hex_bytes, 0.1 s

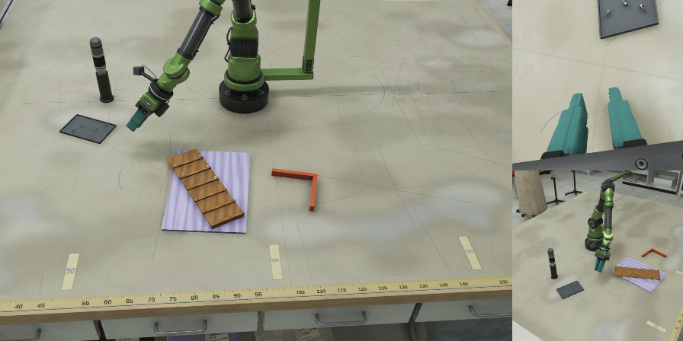R -332 984 1240, -61 79 -11, 25 31 92, 26. Camera 1079, 2 68 73, 100 -2 0

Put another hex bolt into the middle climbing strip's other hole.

84081684481584D7C7B8F
